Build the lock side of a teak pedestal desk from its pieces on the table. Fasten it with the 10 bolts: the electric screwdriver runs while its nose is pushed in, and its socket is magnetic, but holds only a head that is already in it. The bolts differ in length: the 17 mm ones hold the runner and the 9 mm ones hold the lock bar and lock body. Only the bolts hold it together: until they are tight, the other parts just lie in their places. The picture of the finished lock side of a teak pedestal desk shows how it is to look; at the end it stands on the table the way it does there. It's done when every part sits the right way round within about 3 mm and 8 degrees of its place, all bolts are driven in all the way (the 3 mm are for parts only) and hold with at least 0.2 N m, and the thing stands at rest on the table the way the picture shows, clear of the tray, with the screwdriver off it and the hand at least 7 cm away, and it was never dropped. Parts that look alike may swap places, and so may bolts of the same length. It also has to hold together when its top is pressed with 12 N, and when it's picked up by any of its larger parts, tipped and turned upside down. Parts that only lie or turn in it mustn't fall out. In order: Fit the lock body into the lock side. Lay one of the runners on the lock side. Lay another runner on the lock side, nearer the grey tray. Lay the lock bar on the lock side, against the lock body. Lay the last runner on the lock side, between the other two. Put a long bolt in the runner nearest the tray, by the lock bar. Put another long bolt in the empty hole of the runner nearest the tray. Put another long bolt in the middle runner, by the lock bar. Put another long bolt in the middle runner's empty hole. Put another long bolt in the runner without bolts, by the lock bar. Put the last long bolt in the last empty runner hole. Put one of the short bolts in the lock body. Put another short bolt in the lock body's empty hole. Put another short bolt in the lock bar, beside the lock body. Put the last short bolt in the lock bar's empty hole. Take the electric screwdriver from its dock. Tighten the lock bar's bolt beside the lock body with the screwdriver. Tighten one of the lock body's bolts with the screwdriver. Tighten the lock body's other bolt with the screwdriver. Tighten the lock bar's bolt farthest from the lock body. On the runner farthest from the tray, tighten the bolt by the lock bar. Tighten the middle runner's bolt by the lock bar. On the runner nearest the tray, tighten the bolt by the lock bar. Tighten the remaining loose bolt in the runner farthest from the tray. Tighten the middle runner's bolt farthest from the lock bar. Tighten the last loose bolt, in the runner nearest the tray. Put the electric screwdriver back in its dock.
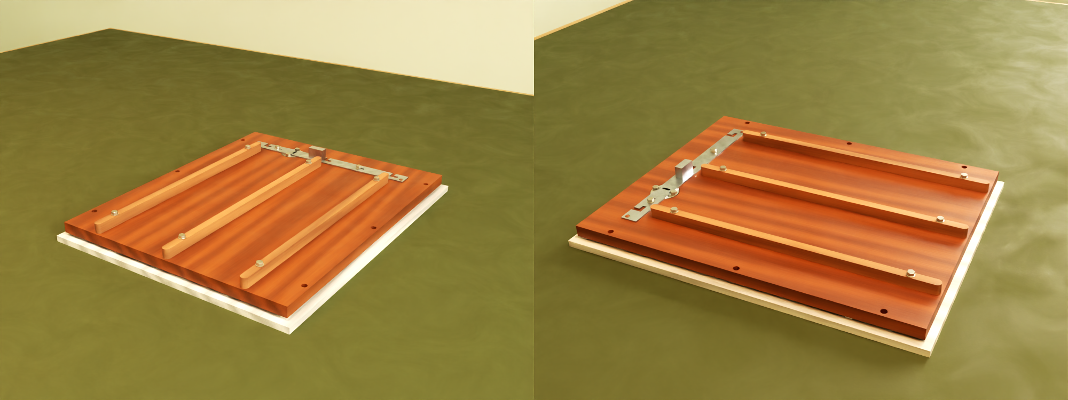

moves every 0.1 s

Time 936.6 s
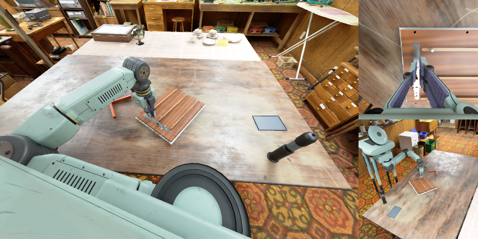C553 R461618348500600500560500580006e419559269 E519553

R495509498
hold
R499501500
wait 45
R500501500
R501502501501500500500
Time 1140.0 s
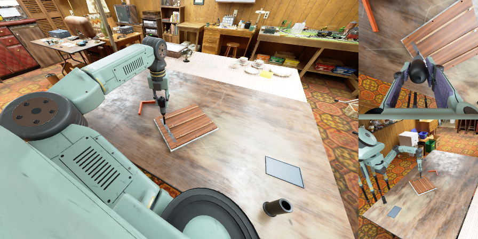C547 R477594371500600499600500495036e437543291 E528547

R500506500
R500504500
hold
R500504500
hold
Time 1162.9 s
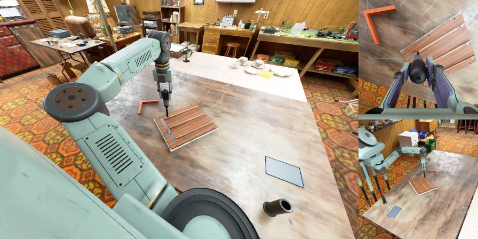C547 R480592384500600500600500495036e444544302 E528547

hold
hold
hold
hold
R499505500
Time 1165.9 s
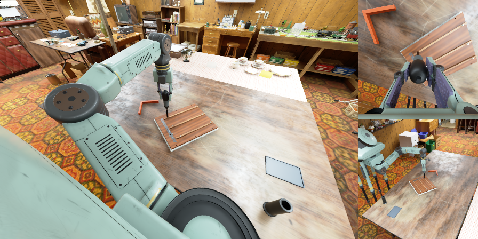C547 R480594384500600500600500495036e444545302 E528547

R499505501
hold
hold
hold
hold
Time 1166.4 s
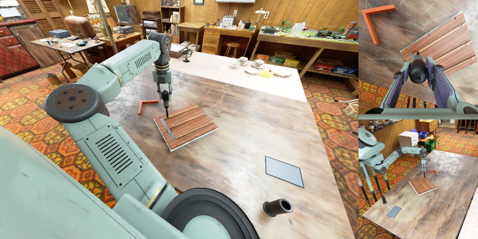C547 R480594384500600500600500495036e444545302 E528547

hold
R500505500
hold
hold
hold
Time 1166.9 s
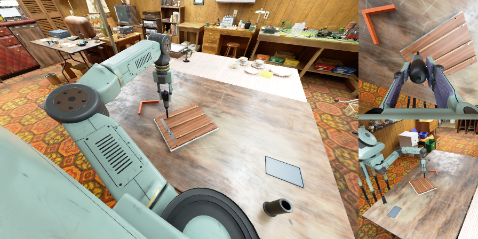C547 R480594384500600500600500495036e444545302 E528547

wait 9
R500505500
hold
hold
hold
hold
hold
hold
hold
Re502493498
hold
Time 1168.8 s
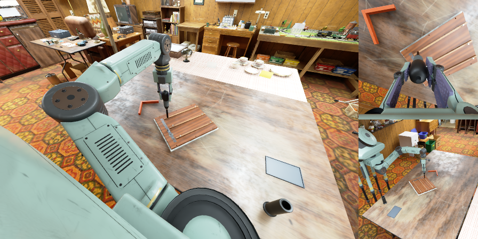C547 R480594384500600500600500495036e444544302 E528547

R500504501
R500499501
R499491501
R500491500
hold
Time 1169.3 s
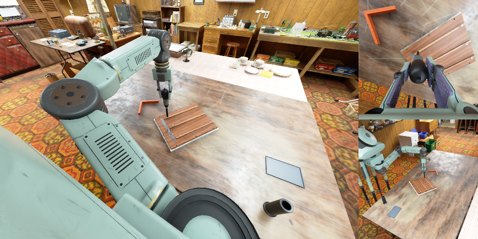C547 R480591384500600500600500495036e445542301 E528547

hold
hold
hold
hold
hold
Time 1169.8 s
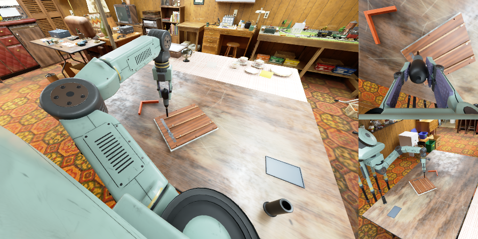C547 R480591384500600500600500495036e445542301 E528547

R500498500
R501495499
R503492494
R508492482
R514493470e487502485
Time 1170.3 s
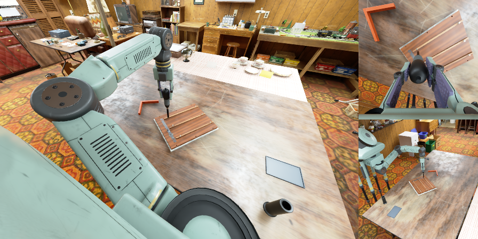C547 R483589379500600500600500495036e444540299 E528547

R517495461e483507483
R517498460
R513501469
R509502480
R505501490
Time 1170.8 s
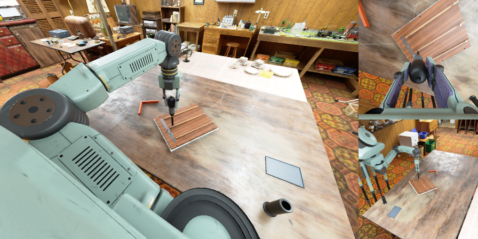C547 R490589363500600500600500495036e437541291 E528547

hold
hold
hold
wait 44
R499499502
R499501504
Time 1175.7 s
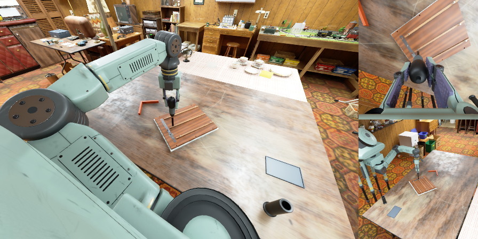C547 R490589364500600500600500495036e437541291 E528547

R500502506
R500502506
R500500505
hold
R500499501
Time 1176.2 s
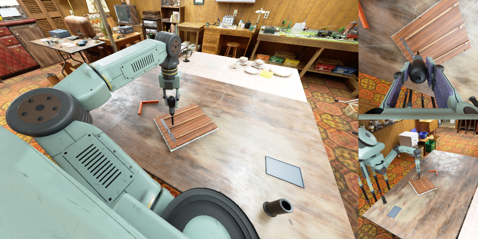C547 R490590366500600500600500495036e438542293 E528547

hold
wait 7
R500500499
R500501499
R500502499
R501502500
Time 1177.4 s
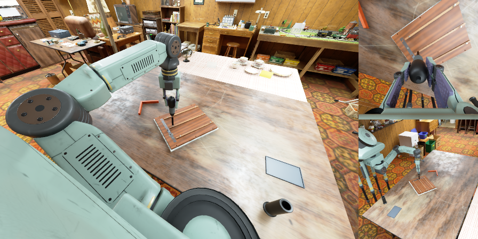C547 R490591366500600500600500495036e438542293 E528547

R501502500
hold
hold
R501501499
hold
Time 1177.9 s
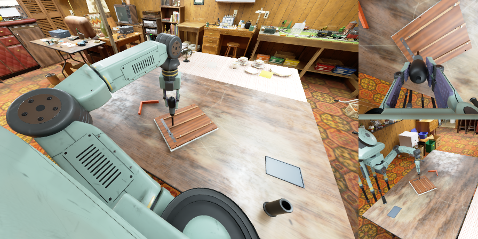C547 R490591366500600500600500495036e438542293 E528547

hold
R501501500
hold
hold
hold
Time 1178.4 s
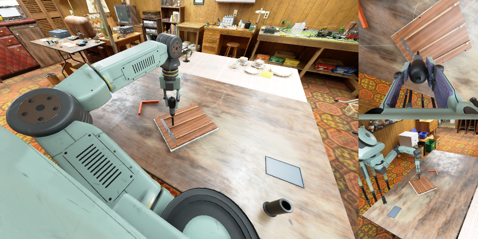C547 R490591366499600500600501495036e438542293 E528547

hold
hold
hold
hold
R500502499
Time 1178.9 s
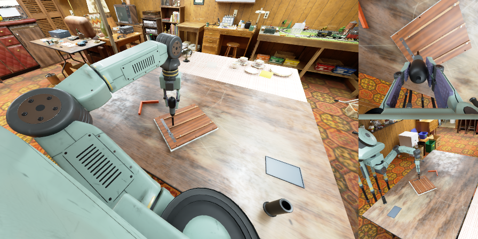C547 R490591366500600500600500495036e438542293 E528547

hold
R501503499
R501503500
R500504500
R500503500
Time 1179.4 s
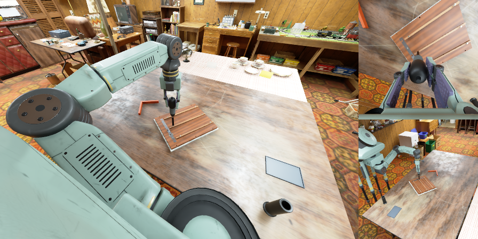C547 R490591366500600500600500495036e438542293 E528547

hold
R500504500
hold
hold
hold
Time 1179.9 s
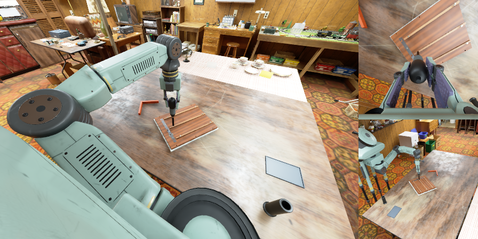C547 R490592366500600500600500495036e438543293 E528547

R500503500
R500504500
hold
hold
hold
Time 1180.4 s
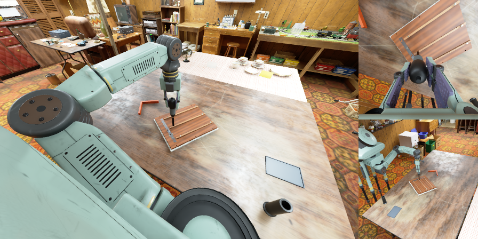C547 R490592366500600500600500495036e438543293 E528547

R500504500
hold
hold
hold
R500504500
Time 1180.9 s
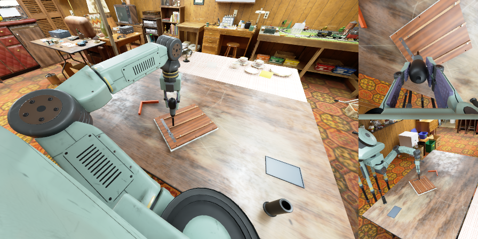C547 R490592366500600500600500495036e438543293 E528547

hold
hold
hold
R499504500
hold
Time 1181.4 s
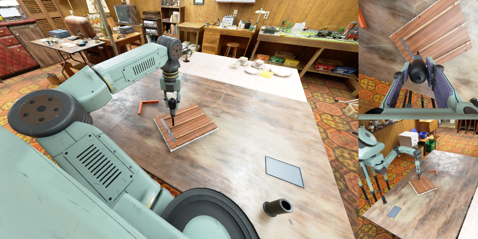C547 R490593366500600500600500495036e438543293 E528547

hold
R500504500
hold
hold
hold
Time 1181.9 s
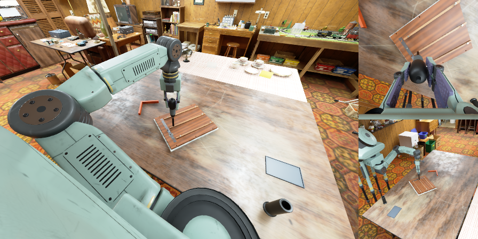C547 R490593366500600500600500495036e438543293 E528547

R500504500
hold
hold
hold
R500504500
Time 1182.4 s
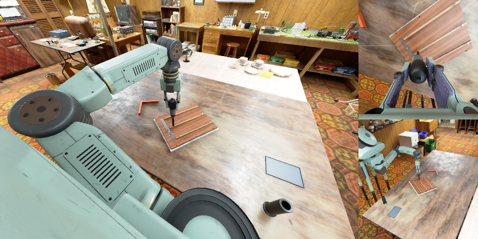C547 R490593366500600500600500495036e438543293 E528547

hold
hold
R499504500
hold
hold
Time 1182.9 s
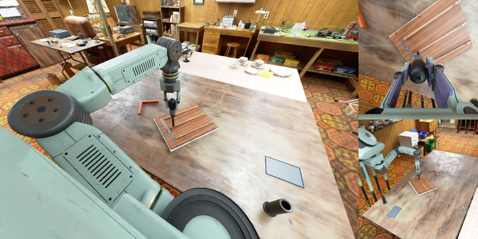C547 R490593366500600500600500495036e438543293 E528547

R500504500
hold
hold
hold
R500504500
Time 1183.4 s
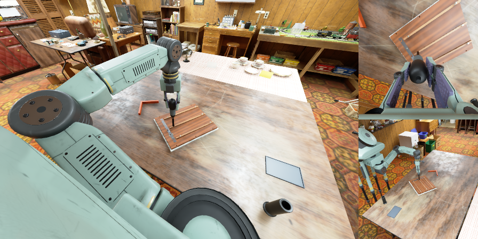C547 R490593366500600500600500495036e438543293 E528547

hold
hold
hold
R499504500
hold
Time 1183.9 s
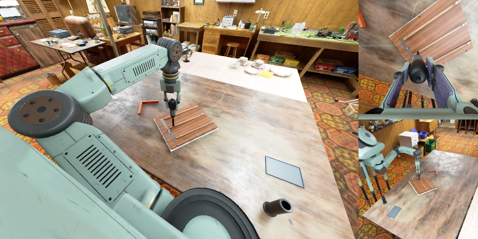C547 R490594366500600500600500495036e438543293 E528547

R500504500
R500504500
hold
hold
hold
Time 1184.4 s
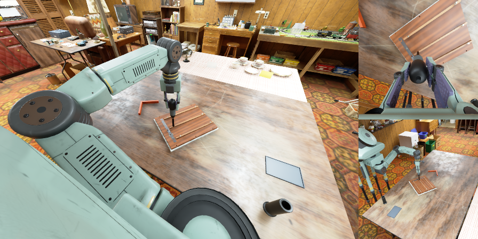C547 R490594366500600500600500495036e438543293 E528547

R500504500
hold
hold
hold
R500505500
hold
R500504500
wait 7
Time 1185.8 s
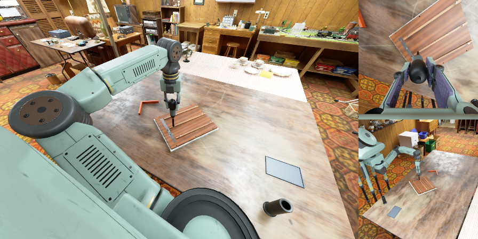C547 R490594366500600500600500495036e438543293 E528547

Re504485495
hold
hold
R500502500
R500495500e498508503
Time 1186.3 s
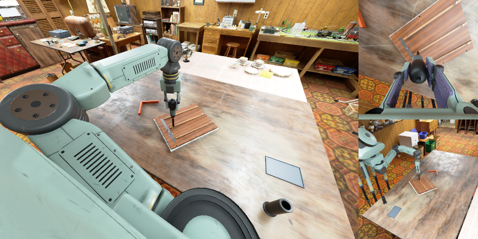C547 R490594366500600500600500495036e439539292 E528547

R500490500e497512505
hold
R500496500
hold
hold
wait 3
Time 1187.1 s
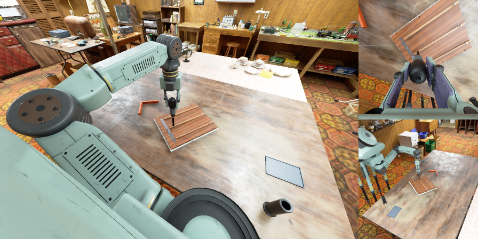C547 R490592366500600500600500495036e438542293 E528547

R500497499
R500493498
R504491490
R509491477
R514493467
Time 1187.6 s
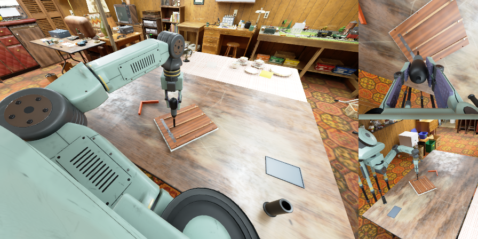C547 R493588359500600500600500495036e437540290 E528547

R517496461e492497484
R516499465e491509492
R512500473e493513497
R508500484
hold
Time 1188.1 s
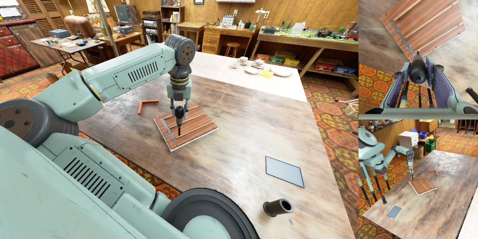C547 R499588346500600500600500495036e434542285 E528547

hold
R500500500
hold
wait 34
R500500501
R501502503
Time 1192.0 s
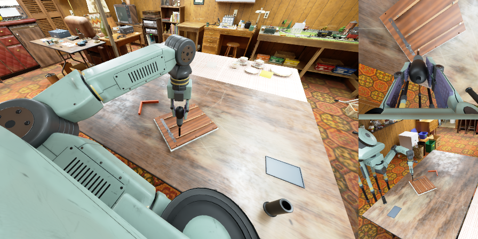C547 R500588345500600500600500495036e434542285 E528547

R502504504
R503505505
R502503504
R501501502
hold
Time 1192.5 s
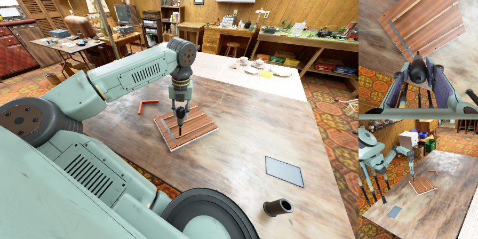C547 R501590347500600500600500495036e435543287 E528547

hold
hold
hold
hold
hold
hold
hold
hold
hold
R501499500
R501499501
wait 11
R499499499
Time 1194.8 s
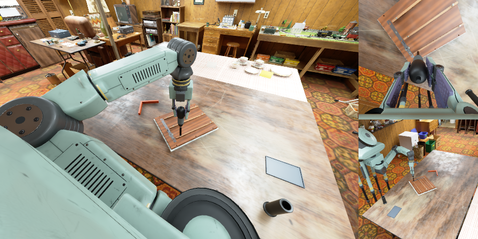C547 R501590348500600500600500495036e435543288 E528547

hold
hold
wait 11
R500500499
R501501499
R501502500
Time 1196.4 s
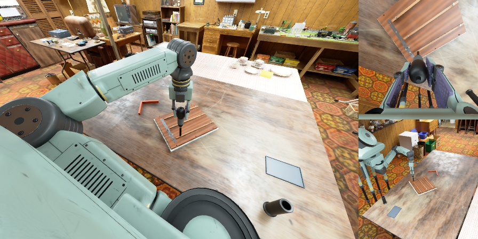C547 R501591347500600500600500495036e434543287 E528547

R500502501
hold
hold
hold
hold
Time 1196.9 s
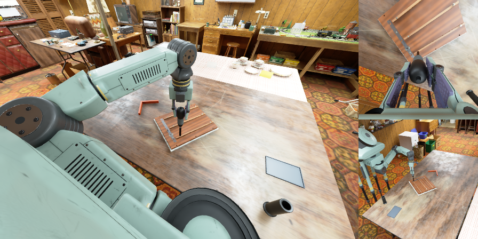C547 R501591348500600500600500495036e435543288 E528547

R499501500
hold
hold
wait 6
R500502501
hold
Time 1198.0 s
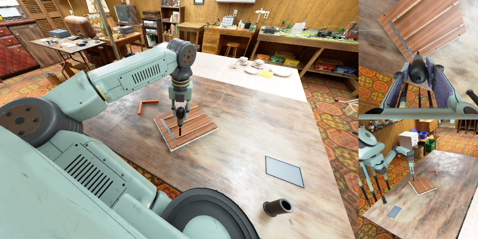C547 R500591348500600499600500495036e434543287 E528547

R500503501
R500503500
R500503500
R500503500
hold
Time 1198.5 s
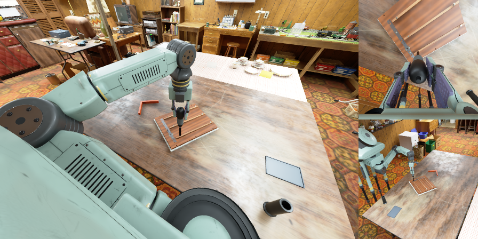C547 R500591348500600500600500495036e434543288 E528547

R500504500
hold
hold
hold
hold
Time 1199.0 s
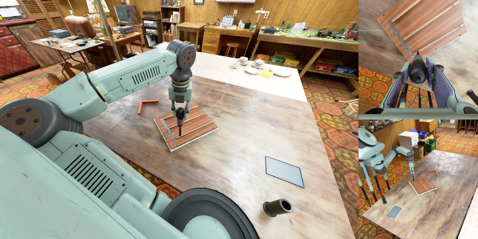C547 R500592348500600500600500495036e434544287 E528547

R500503500
hold
R500503500
R500503500
R500504500
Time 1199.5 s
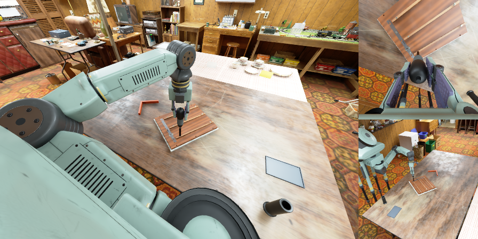C547 R500592348500600500600500495036e434544287 E528547

hold
hold
hold
hold
R500503500
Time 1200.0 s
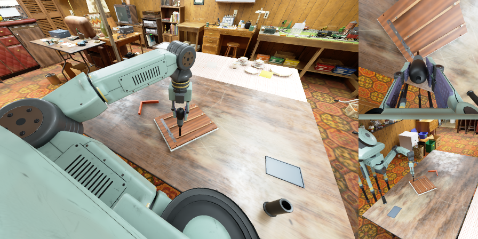C547 R500592348500600500600500495036e434544287 E528547

hold
R500504500
hold
hold
hold
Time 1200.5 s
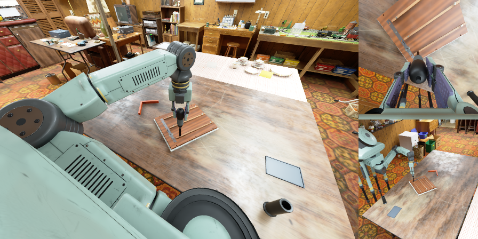C547 R500592348500600500600500495036e434544287 E528547

hold
hold
R500504500
hold
hold
